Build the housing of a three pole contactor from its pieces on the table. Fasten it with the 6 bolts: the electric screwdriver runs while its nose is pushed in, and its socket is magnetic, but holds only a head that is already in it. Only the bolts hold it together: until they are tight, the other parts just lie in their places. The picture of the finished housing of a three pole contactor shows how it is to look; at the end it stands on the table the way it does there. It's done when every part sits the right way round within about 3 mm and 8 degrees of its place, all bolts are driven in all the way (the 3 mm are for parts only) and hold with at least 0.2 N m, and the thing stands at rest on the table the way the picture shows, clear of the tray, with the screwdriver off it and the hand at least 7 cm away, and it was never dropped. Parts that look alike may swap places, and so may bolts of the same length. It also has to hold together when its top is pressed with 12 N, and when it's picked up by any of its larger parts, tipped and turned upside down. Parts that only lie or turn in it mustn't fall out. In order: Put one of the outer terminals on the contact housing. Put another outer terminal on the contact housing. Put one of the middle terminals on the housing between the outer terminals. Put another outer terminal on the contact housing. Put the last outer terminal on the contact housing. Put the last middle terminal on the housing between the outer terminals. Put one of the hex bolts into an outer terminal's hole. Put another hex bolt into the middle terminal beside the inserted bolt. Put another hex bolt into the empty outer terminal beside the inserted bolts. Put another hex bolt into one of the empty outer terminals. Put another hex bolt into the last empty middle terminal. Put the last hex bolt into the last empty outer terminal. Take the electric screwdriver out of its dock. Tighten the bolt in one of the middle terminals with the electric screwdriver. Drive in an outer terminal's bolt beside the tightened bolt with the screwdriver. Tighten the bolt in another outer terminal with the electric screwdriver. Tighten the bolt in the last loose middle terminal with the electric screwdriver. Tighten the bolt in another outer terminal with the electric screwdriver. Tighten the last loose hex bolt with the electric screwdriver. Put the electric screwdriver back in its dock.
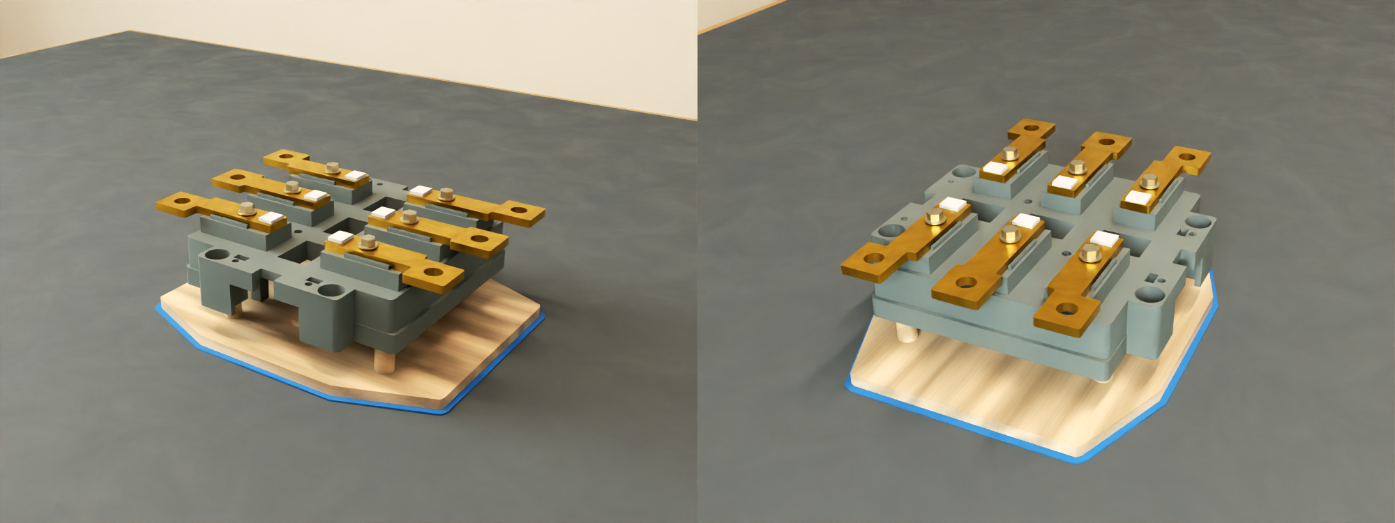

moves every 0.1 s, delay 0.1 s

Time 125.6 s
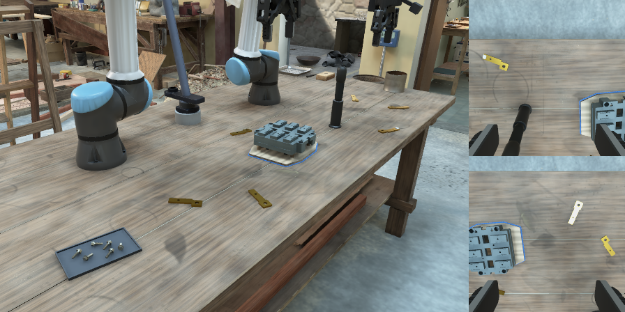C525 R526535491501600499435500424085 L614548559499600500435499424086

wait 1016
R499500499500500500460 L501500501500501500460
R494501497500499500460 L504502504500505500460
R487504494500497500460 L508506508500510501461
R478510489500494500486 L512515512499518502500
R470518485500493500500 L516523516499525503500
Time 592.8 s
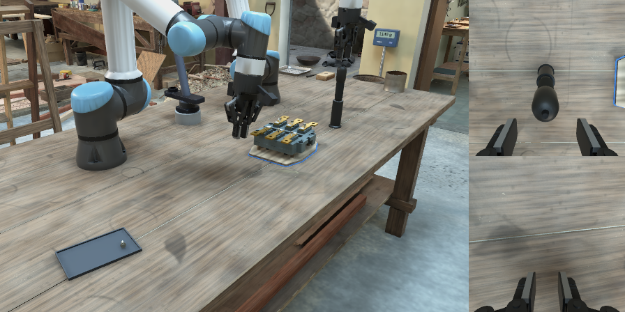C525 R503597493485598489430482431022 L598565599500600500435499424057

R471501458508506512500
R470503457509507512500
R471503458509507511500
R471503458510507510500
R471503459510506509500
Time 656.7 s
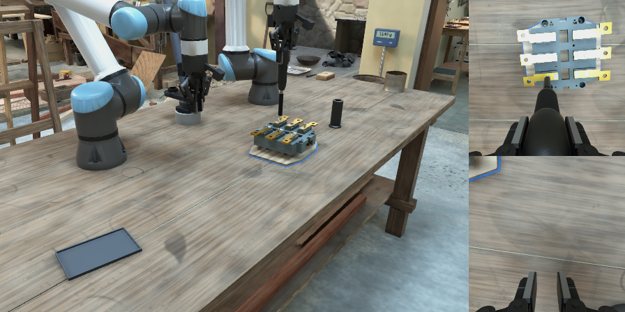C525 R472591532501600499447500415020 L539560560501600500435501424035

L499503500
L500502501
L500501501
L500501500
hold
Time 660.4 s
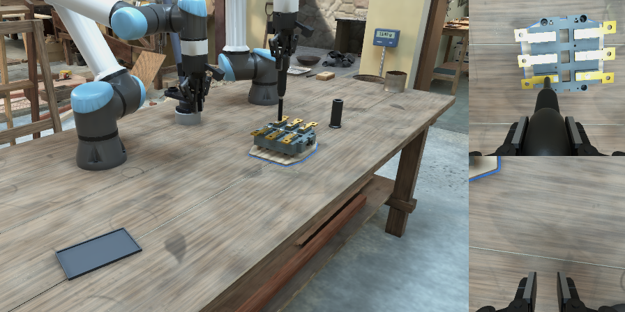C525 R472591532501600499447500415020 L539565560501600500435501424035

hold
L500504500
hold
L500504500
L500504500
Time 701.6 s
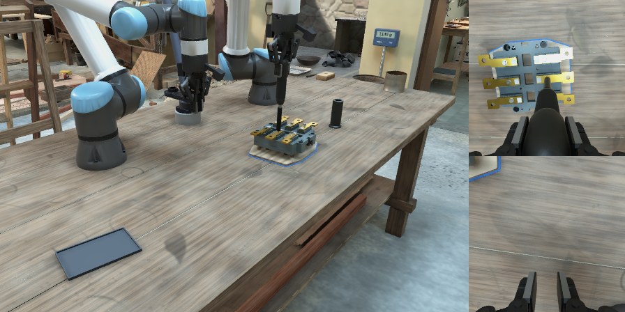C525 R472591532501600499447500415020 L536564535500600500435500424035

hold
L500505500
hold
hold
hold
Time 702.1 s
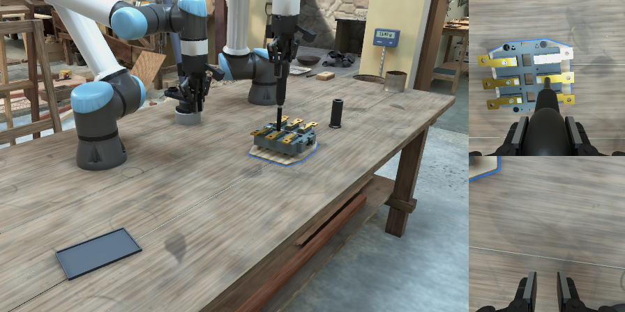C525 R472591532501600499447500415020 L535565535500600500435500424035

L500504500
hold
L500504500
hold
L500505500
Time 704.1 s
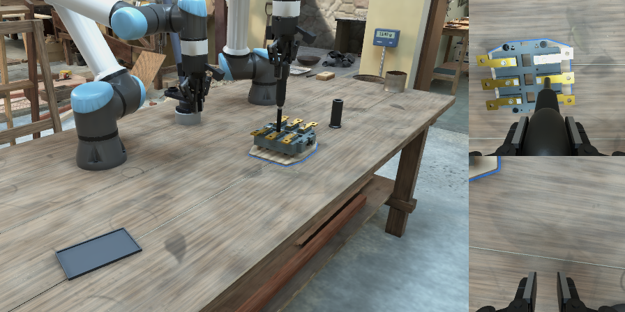C525 R472591532501600499447500415020 L536566535500600500435500424035

hold
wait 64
L500504500
L500502500
L500499500
L500494500
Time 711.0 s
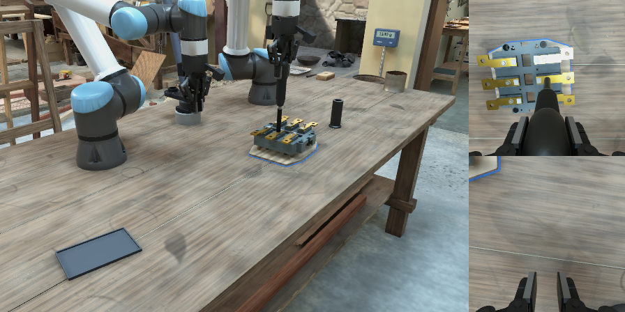C525 R472591532501600499447500415020 L535565535500600500435500424035

L501490499
L503487497
L508486494
L515491489
L520495485
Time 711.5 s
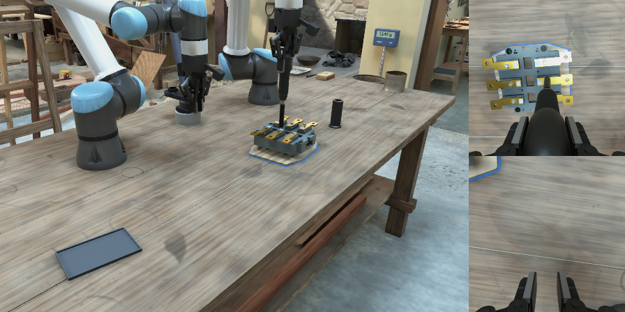C525 R472591532501600499447500415020 L539560532501600500435500424035

L517499487
L512500492
L505500497
hold
L500499499500500499500
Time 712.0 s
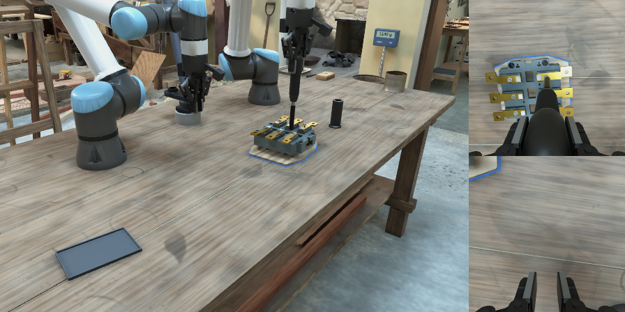C525 R472591532501600499447500415020 L544560528500600500435500424035

L500499500
hold
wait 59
L501500501
L502501502
L502502502
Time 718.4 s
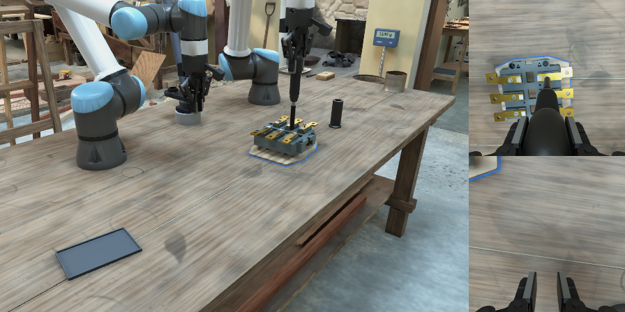C525 R472591532501600499447500415020 L544560528501600500435501424035

L501502501
L501502500
L500503500
hold
L500501500
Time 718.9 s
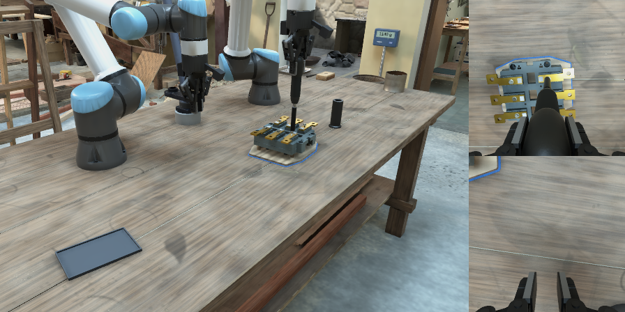C525 R472591532501600499447500415020 L545562529501600500435501424035

L500501500
L500501499
hold
L500501499
L499501499
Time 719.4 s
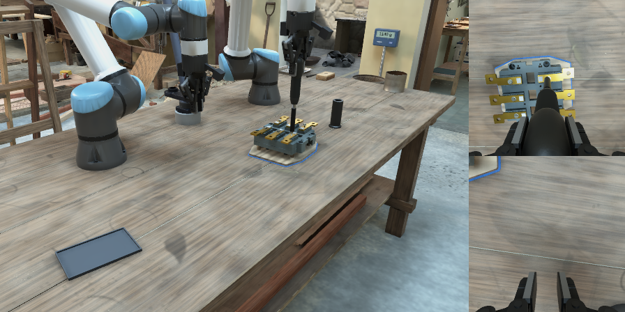C525 R472591532501600499447500415020 L545562528501600500435501424035

hold
L500500500
L500499501
L500498500
L499498499
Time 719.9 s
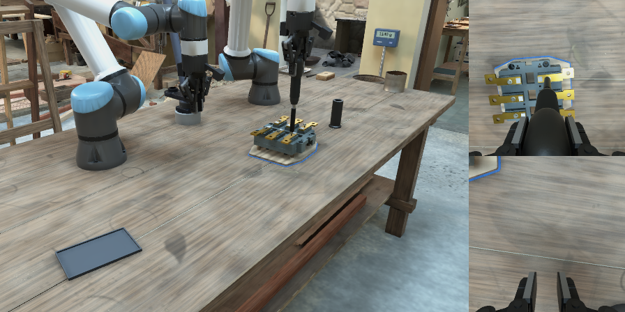C525 R472591532501600499447500415020 L545562528501600500435501424035

hold
L499500499
L500501499
L500501500
L500501500
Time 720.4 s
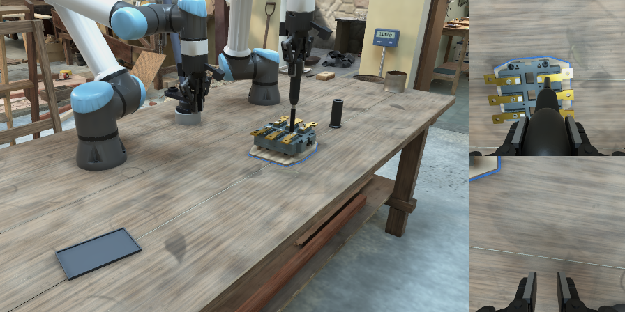C525 R472591532501600499447500415020 L544562528501600500435501424035

L499501500
L500501500
L500501500
L500501500
L500502499
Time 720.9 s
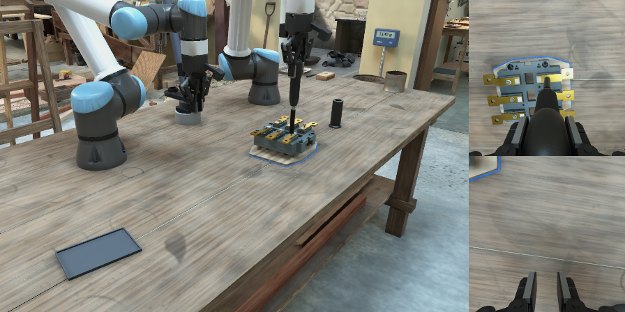C525 R472591532501600499447500415020 L544563528501600500435501424035

L501503500
L501503500
hold
hold
L500503500
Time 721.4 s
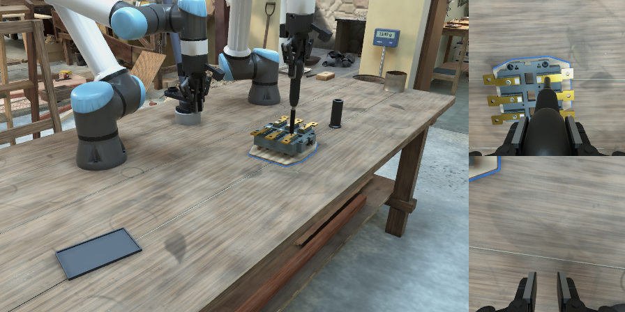C525 R472591532501600499447500415020 L545563528501600500435501424035

L500504500
hold
hold
L500504500
L500505500
hold
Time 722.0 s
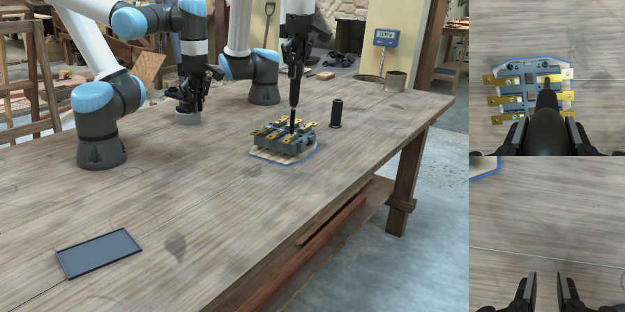C525 R472591532501600499447500415020 L544564528501600500435501424035

hold
hold
L500504500
hold
L500505500
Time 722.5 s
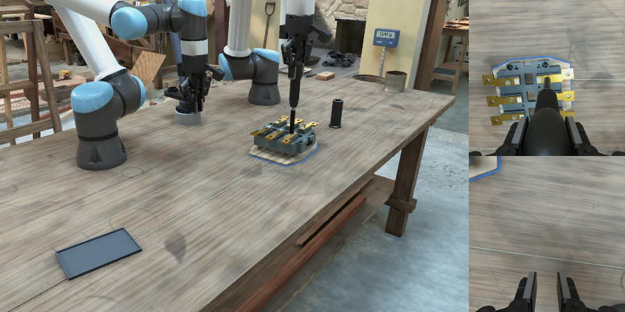C525 R472591532501600499447500415020 L544564528501600500435501424035

hold
hold
hold
L500504500
hold
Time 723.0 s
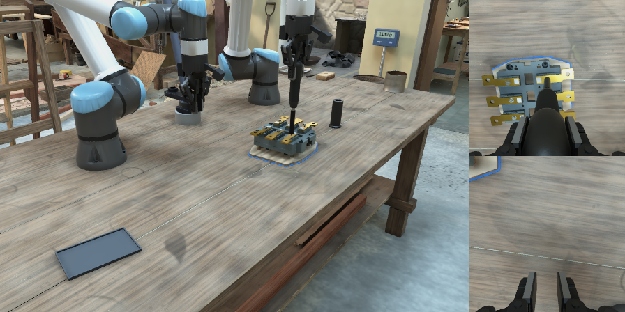C525 R472591532501600499447500415020 L544564528501600500435501424035

L500505500
hold
hold
L500504501
L500505501
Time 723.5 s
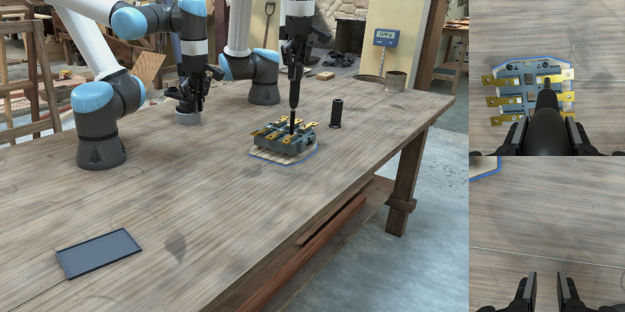C525 R472591532501600499447500415020 L544565528501600500435501424035

hold
hold
L500505500
hold
L500505500
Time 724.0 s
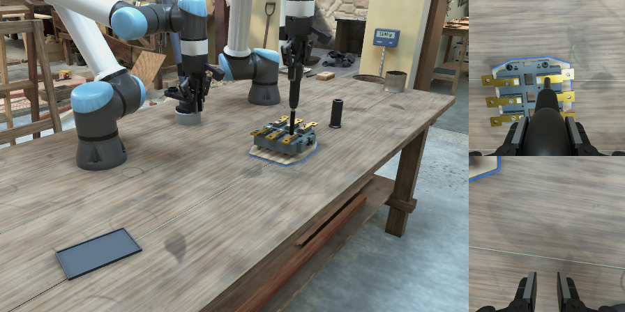C525 R472591532501600499447500415020 L544565528501600500435501424035

L500505500
hold
L500505500
L500506500
hold
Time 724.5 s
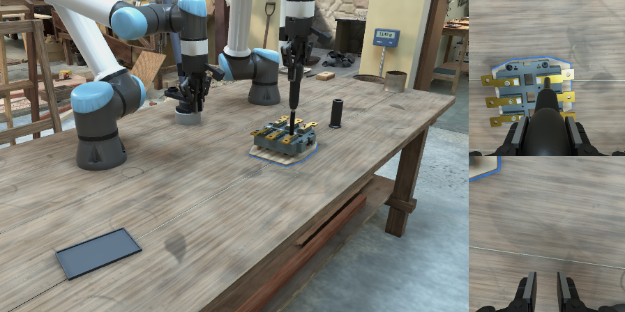C525 R472591532501600499447500415020 L544566528501600500435501424035

hold
hold
hold
hold
hold
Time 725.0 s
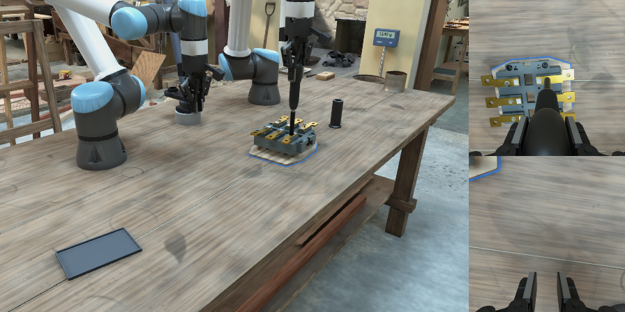C525 R472591532501600499447500415020 L544566528501600500435501424035

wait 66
L500504500
L500501500
L499498500
L499494501
L500491502
L502486504
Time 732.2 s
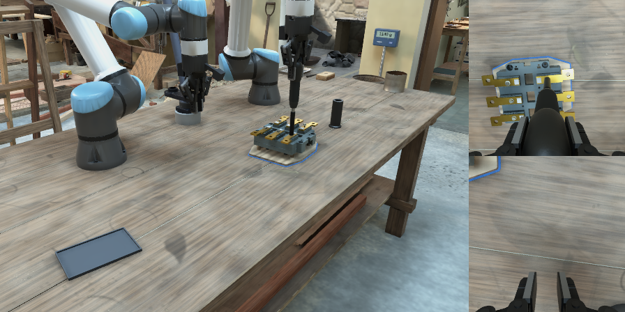C525 R472591532501600499447500415020 L544565528501600500435501424035

L506486510
L513489518
L519493525
L522497529
L521499528
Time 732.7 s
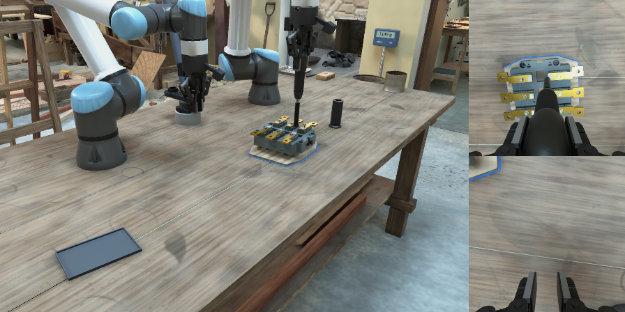C525 R472591532501600500447500415020 L551559537501600500435500424035

L518500524
L512500517
L506499509
L502500503
hold
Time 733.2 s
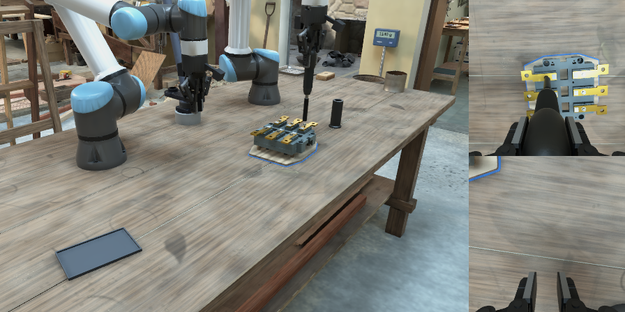C525 R472591532501600500447500415020 L558560546501600500435500424035

hold
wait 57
L500500500
L500502500
L500504499
L500504500
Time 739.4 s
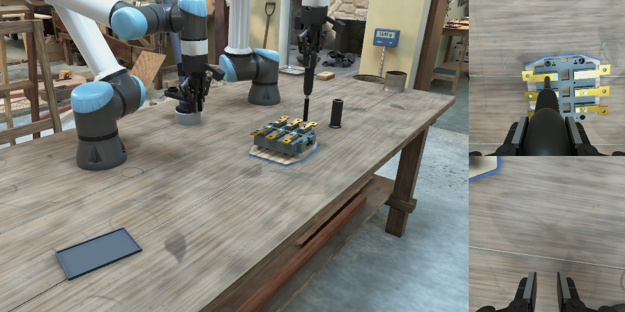C525 R472591532501600499447500415020 L558560546501600500435501424035

L499503500
L500502500
L500501501
L500501501
hold
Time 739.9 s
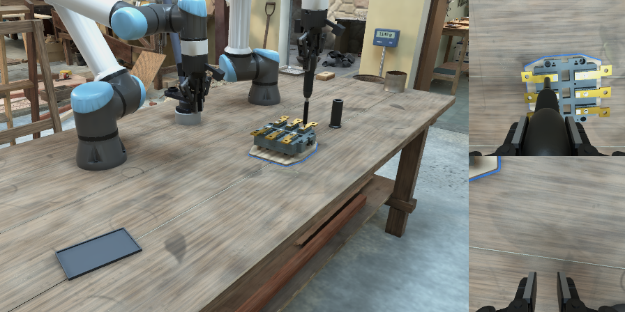C525 R472591532501600499447500415020 L558562546501600500435501424035

L500501500
L500501499
L501502499
L500501500
hold
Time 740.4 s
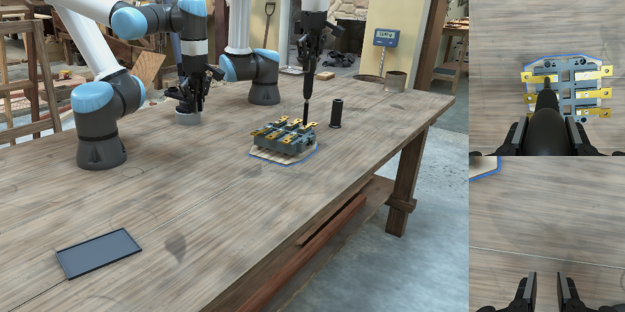C525 R472591532501600499447500415020 L558563546501600500435501424035

L500502500
hold
L500503500
L500503501
L500503501
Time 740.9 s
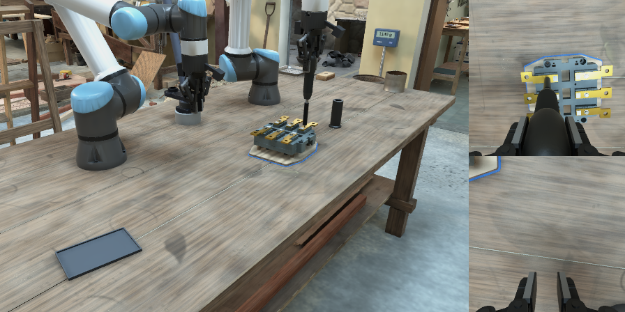C525 R472591532501600499447500415020 L558563546501600500435501424035

L500503500
hold
L500504500
hold
L500504500
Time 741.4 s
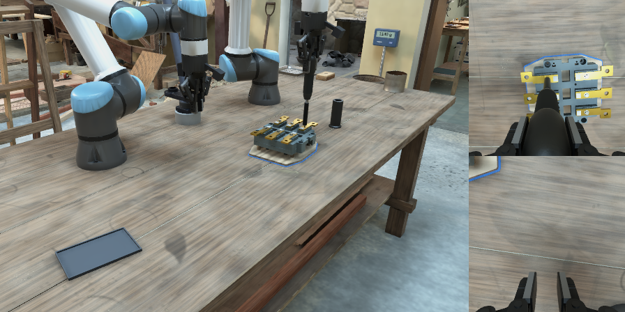C525 R472591532501600499447500415020 L558564546501600500435501424035

hold
L500504500
hold
L500504500
hold
